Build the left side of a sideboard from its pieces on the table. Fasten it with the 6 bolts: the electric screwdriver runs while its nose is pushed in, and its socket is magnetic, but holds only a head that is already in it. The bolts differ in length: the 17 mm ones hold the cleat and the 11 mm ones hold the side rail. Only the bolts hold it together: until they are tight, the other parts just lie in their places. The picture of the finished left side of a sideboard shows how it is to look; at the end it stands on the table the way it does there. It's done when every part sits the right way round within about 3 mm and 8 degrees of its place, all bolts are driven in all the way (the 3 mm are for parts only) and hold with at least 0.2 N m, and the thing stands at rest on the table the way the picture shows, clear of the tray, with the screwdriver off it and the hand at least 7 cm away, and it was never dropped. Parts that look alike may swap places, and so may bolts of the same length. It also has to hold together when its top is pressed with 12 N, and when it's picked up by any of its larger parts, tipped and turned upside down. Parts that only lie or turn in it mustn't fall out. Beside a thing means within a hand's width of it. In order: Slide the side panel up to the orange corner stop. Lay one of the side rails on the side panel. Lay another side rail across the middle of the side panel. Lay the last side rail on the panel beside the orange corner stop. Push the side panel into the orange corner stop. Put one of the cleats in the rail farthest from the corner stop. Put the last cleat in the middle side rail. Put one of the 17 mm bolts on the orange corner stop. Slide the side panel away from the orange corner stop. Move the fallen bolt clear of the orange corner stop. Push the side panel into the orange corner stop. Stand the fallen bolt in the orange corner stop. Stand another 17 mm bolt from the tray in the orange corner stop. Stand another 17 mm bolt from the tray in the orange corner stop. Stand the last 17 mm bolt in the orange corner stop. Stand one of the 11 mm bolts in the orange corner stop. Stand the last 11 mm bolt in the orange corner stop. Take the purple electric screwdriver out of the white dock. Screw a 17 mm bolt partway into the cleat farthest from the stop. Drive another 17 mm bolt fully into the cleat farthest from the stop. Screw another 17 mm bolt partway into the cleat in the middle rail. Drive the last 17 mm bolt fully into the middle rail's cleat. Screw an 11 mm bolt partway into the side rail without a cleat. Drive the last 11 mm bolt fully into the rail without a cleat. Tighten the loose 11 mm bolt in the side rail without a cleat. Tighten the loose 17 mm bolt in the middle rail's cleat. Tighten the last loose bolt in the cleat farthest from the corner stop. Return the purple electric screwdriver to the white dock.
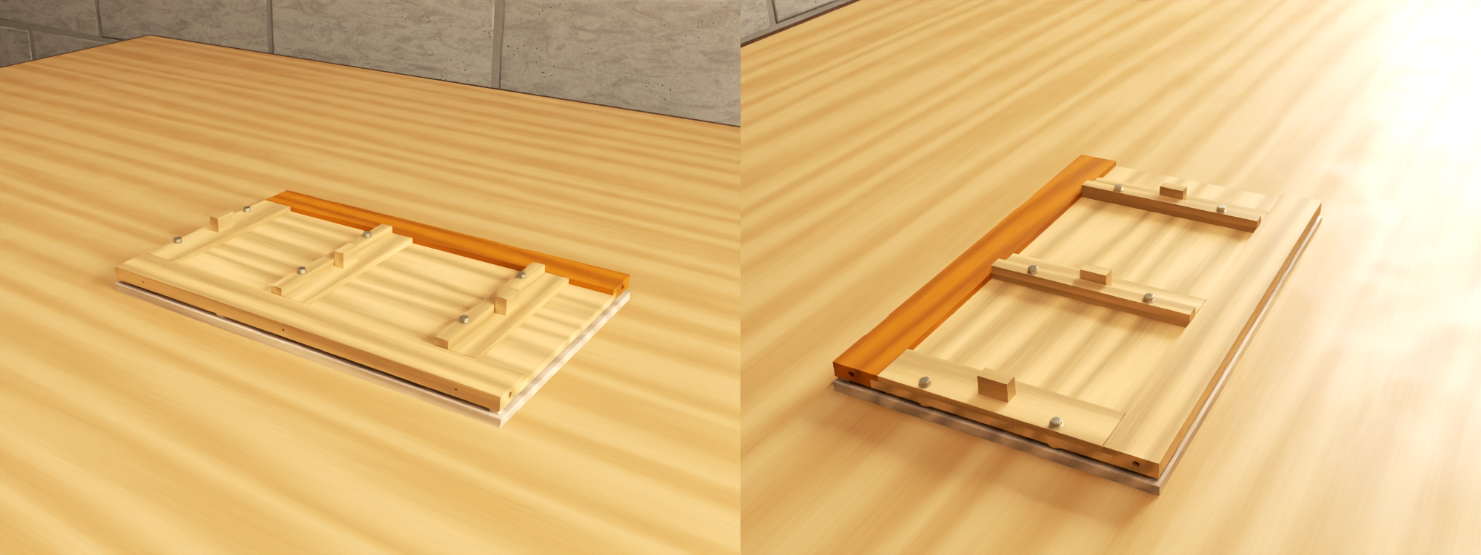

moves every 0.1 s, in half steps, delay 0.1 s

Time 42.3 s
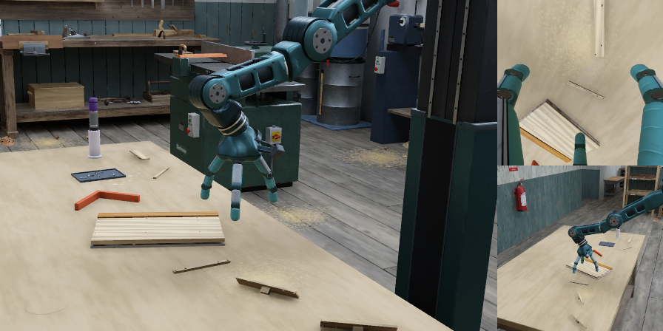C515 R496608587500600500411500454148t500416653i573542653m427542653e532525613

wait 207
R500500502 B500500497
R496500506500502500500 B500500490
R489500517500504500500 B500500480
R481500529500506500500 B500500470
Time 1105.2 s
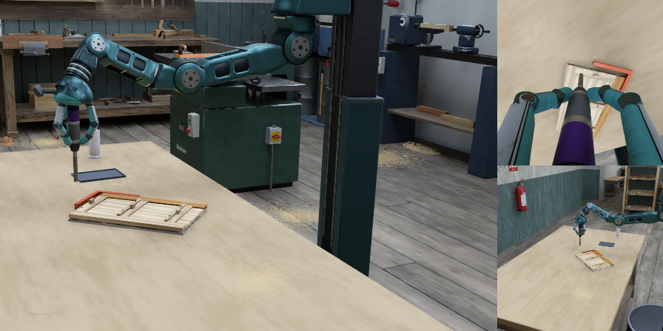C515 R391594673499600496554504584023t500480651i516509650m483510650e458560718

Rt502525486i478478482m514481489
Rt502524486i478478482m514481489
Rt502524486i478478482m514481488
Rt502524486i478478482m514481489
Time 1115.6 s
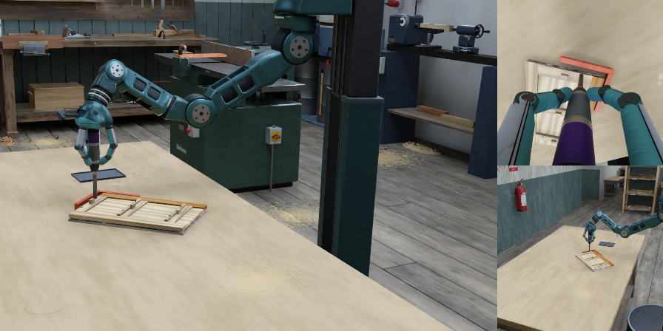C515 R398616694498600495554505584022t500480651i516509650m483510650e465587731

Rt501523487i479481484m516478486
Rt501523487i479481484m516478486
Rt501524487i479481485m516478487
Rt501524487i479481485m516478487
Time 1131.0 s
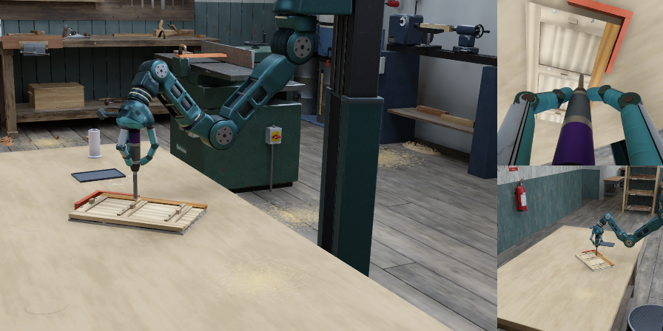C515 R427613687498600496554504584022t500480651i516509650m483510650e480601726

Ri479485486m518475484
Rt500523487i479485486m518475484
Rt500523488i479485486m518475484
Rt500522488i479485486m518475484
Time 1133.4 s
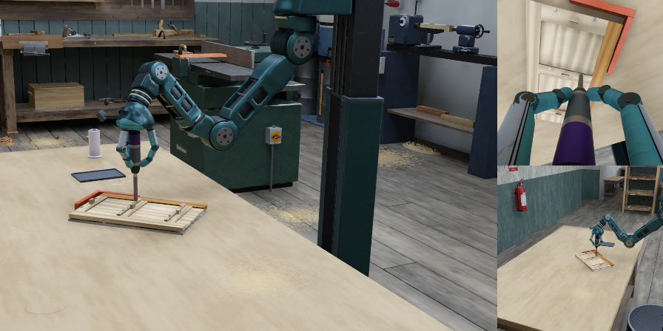C515 R427614686498600496554505584023t500480651i516509650m483510650e481602726

Rt500524487i479485486m519475484
R498512502i479485486m519475484
Rt500523487i479486486m519475484
R500514502i480486486m519475484
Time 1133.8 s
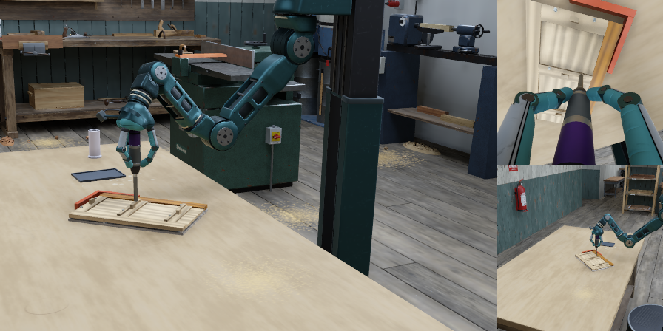C515 R427615686498600496554505584022t500480651i516509650m483510650e481602726

Ri480486486m519475484
R500512500i480486486m519475484
Ri480486486m519475483
Ri480486487m519475484
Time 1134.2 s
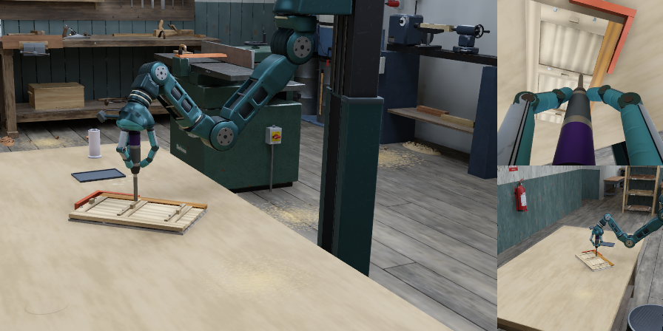C515 R427615686498600496554505584022t500480651i516509650m483510650e481602726

Rt500524487i480486487m519475484
Ri480486487m519475484
Rt500523487i480486486m519475483
R498512502i480486486m519475483
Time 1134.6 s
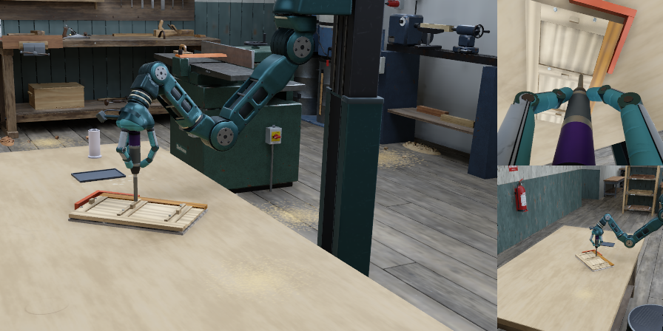C515 R427615686498600496554505584022t500480651i516509650m483510650e481602726

Ri480486487m519475484
Rt500524487i480486487m519475484
Ri480486487m519475484
R500512500i480486486m519475483
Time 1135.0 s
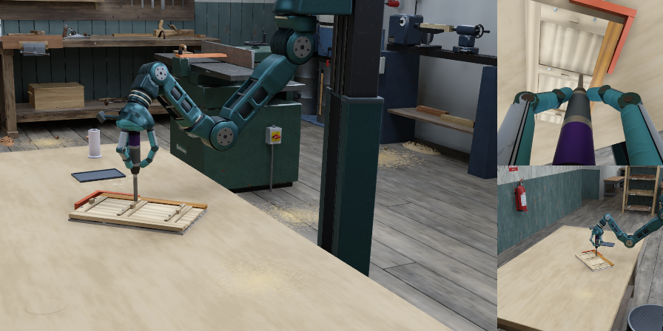C515 R427615686498600496554505584022t500480651i516509650m483510650e481602726

Rt500523487i480486486m519475483
Ri480486486m519475483
R500512502i480486487m519475484
Rt500524487i480486487m519475484
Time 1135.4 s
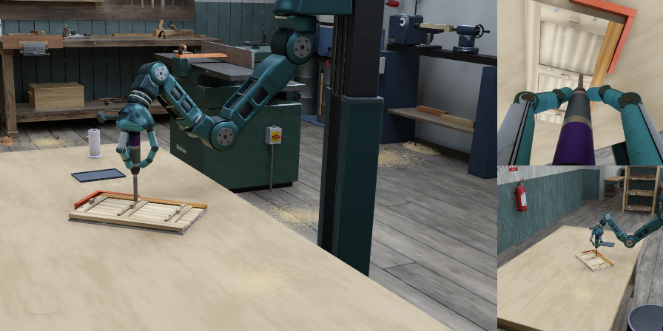C515 R427615686498600496554504584022t500480651i516509650m483510650e481602726

Ri480486487m519475484
Ri480486487m519475484
Ri480486487m519475484
R498512502i480486487m519475484
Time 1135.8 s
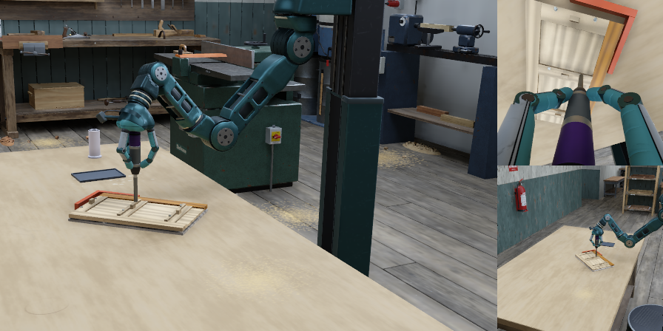C515 R427615686498600496553505585022t500480651i516509650m483510650e481602726

Rt500523487i480486486m519475483
Ri480486487m519475483
Ri480486487m519475483
Ri480486487m519475483
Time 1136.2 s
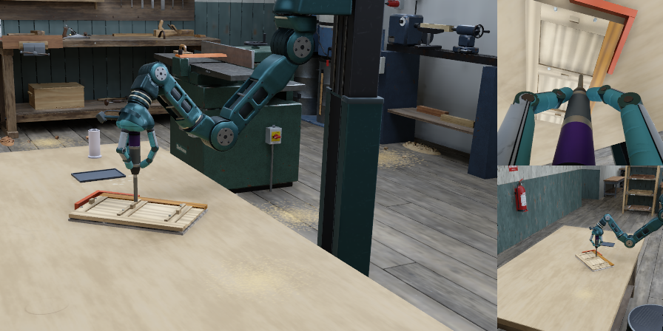C515 R427615686498600496553505584023t500480651i516509650m483510650e481602726

Ri480486487m519475483
Ri480486487m519475483
R500514500i480486487m520475483
Ri480486487m520475483
R500512502t500524487i480487487m520475483
Rt500523487i480487487m520475483
Ri480487487m520475483
Ri480487487m520475483
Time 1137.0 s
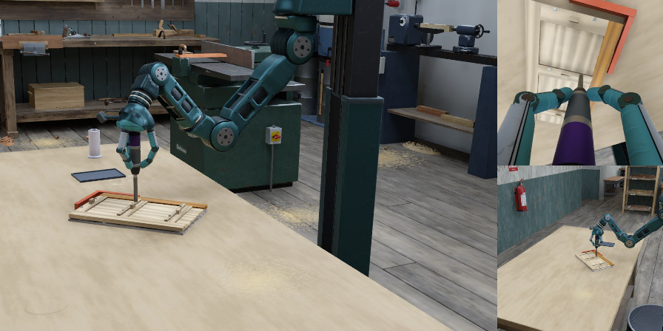C515 R427615686498600496554505584023t500480651i516509650m483510650e481602726

Ri480487487m520475483
Ri480487487m520475483
R498514500i480487487m520475483
Ri480487487m520475483
Rt500524487i480487487m520475483
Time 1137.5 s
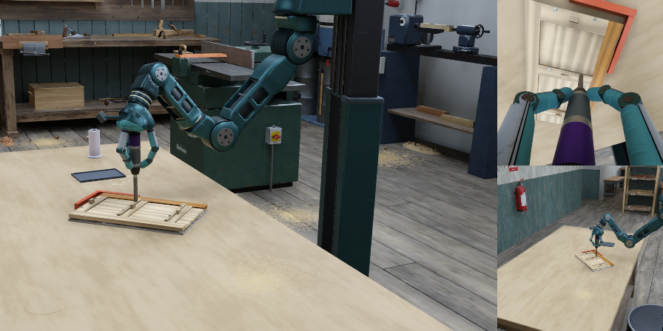C515 R427615686498600496554505584022t500480651i516509650m483510650e481602726

Rt500523487i480487487m520475483
Ri480487487m520475483
R500508502i480487487m520475483
R494452498i480487487m520475483
R488382493i480487487m520475483
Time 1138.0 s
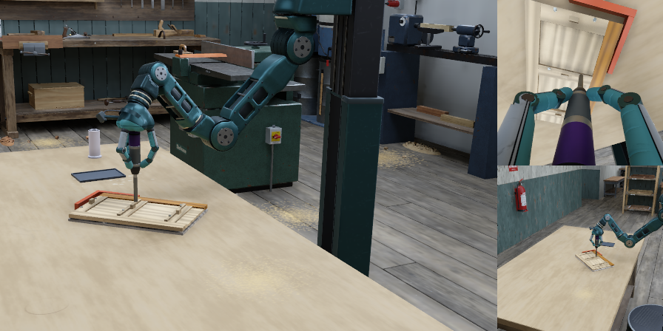C515 R427614686499600496554504584023t500480651i516509650m483510650e481602726

R488384493t500524487i480487487m520475483
R498442498i480487487m520475483
Ri480487487m520475483
Ri480487487m520475483
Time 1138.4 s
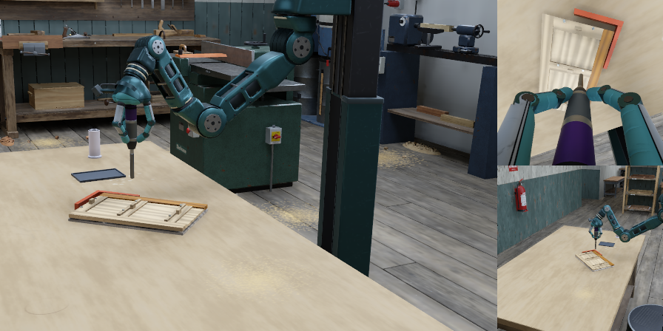C515 R425597685499600496554504584023t500480651i516509650m483510650e472591722

Ri480487487m520475483
Ri480487487m520475483
Ri480487487m520475483
Ri480487487m520475483
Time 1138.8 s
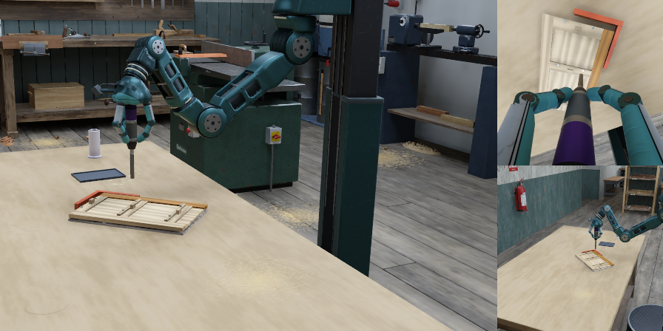C515 R425597685499600496554504584023t500480651i516509650m483510650e472591722

Ri480487487m520475483
Ri480487487m520475483
Ri480487487m520475483
Ri480487487m520475483
Ri480487487m520475483
Ri480487487m520475483
Ri480487487m520475482
Ri480487487m520475482
Ri480487487m520475482
Ri480487487m520475482
Ri480487487m520475482
Ri480487487m520475482
Ri480487487m520475482
Ri480487487m520475482
Ri480487487m520475482
Rm520475482
Rm520475482
Rm520475482
Rm520475482
Rm520475482
Rm520475482
Rm520475482
Rt499524486m520475482
Rt499524486m520475482
Rm520475482
Rm520475482
Rm520475482
Rm520475482
Rm520475482
Rm521475482
Rm521475482
Rm521475482
Rm521475482
Rm521475482
Rm521475482
Rm521475482
R500500500m521475482
Rm521475482e508492506
Rm521475482e514486507
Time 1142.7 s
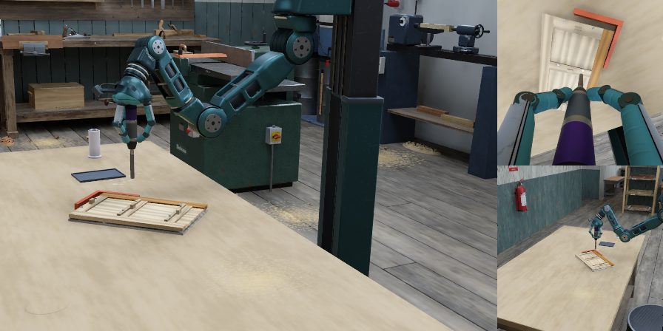C515 R425597685499600496554504584023t500480651i516509650m483510650e472591722

Rm521475482e516484509
Rm521475482e516486509
Rm521475482e516484509
Rm521475482e516480509
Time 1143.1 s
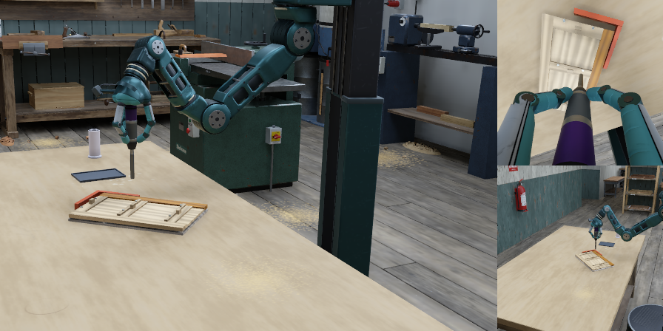C515 R425598685499600496554504584023t500480651i516509650m483510650e476588723

Rm521475482e519478511
Rm521475482e519478511
Rm521475482e519476511
Rm521475482e519476511
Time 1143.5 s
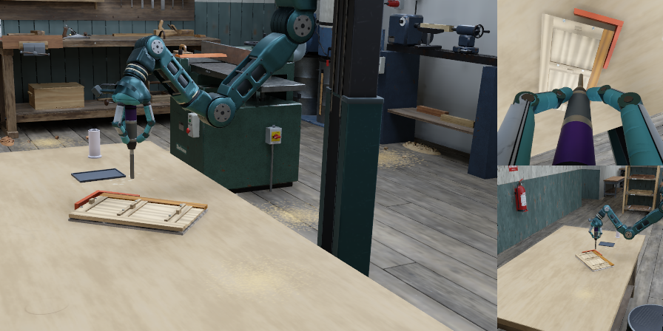C515 R425598685499600496554504584023t500480651i516509650m483510650e479584725

Rt499524486m521475482e516474509
Rt499524486m521475482e516476509
Rt499524486m521475482e514478507
Rt499524486m521475482e512478507
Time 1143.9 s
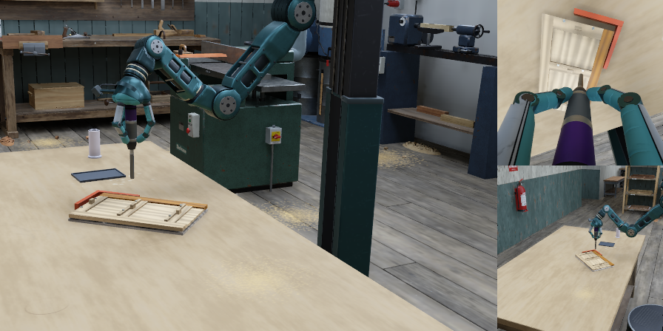C515 R425598685499600496554504584023t500480651i516509650m483510650e483579727

R500496500t499524486m521475482
Rt499524487i480488488m521475482e508484506
Rt499524487m521475482
R500494500t499524486m521475482
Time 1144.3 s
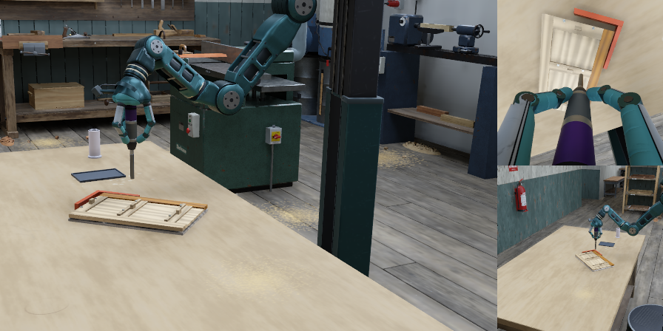C515 R425598685499600496554504584023t500480651i516509650m483510650e485575728

Rt499524486m521475482
Rt499524486m521475482
Rt499524486m521475482
Rt499524486m521475482
Rt499524486m521475482
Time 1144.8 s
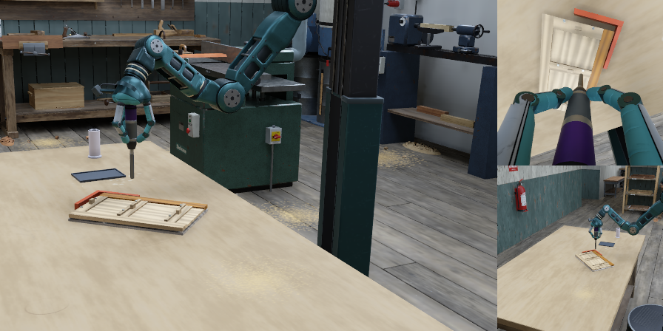C515 R425597685499600496554504584023t500480651i516509650m483510650e485574728

Rt499524486m521475482
Rt499524486m521475482
R504498500t499524486m521475482
R512502495500498500500t499524486m521475482
R524506491500496500500t499524486m521475482
R541510486500494500500t499524486m521475482
R557514481500492500500t499524486m521475482
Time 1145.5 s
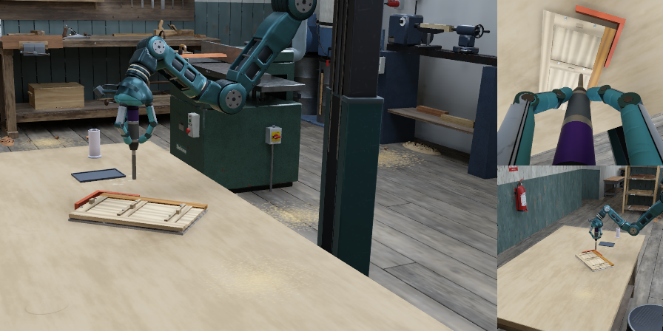C515 R427598684499600496553504585023t500480651i516509650m483510650e487575728

R571518478500490498500t499524486m521475482
R579520480500488498500t499524486m521475482
R583522484500488500500t499524486m521475482
R581520486500488500500t499524486m521475482
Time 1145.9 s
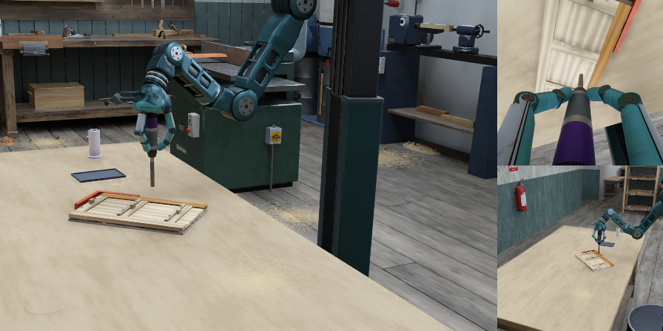C515 R441602680499600496547504588023t500480651i516509650m483510650e496581729

R574518490500490498500t499524486m521475482
R562516495500492498500t499524486m521475482
R544512498500494500500t499524486m521475482
R526506499500496500500t499524486m521475482
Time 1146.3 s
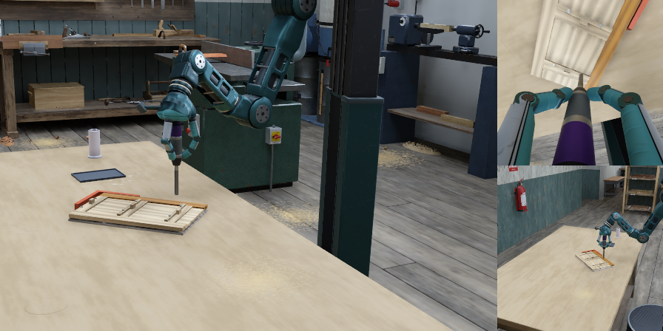C515 R457606678499600496540504592023t500480651i516509650m483510650e506586731

R512500499t499524486m521475482
Rt499524486m521475482
R500498500t499524486m521475482
Rt499524486m521475482
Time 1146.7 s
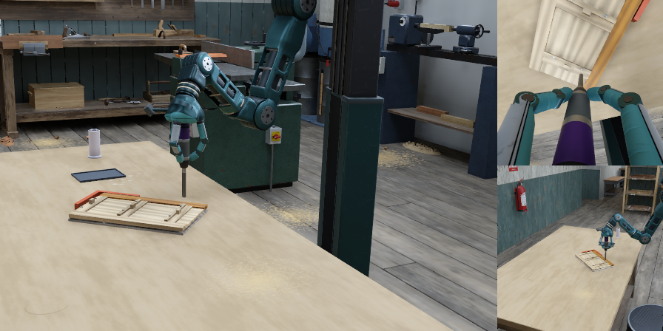C515 R460607678499600496538504592023t500480651i516509650m483510650e509587732

Rt499524486m521475482
Rt499524486m521475482
Rt499524486m521475482
Rt499524486m521475482
Rt499524486i480489488m521475482
Rt499524487m521475482
Rt499524486m521475482
Rt499524486m521475482
Rt499524486m522475482
Rt499524486m522475482
Rt499524487m522475482
Rt499524487m522475482
Rt499524487m522475482
Rt499524486m522475481
Rt499524486m522475481
Rt499524486m522475481
Rt499524486m522475481
Rt499524486m522475481
Rt499524486m522475481
Rt499524486m522475481
Rt499524486m522475481
Rt499524486m522475481
Rt499524486m522475481
Rt499524486m522475481
Rt499524486m522475481
Rt499524486m522475481
Rt499524486m522475481
Rt499524486m522475481
Rt499524486m522475481
Rt499524486m522475481
Rt499524486m522475481
Rt499524486m522475481
Rt499524486m522475481
R498502500t499524486i480489488m522475481
R494506500t499524486i480489488m522474481
R492512500t499524486i480489488m522474481
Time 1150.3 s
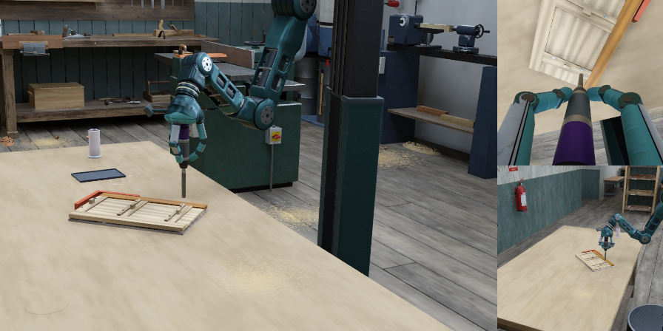C515 R460608678500600496538504592023t500480651i516509651m483510650e509587732

R490516500t499524486i480489488m522474481
R492518500t499524486i480489488m522474481
R496514500t499524486i480489488m522474481
R500510500t499524486i480489488m522474481
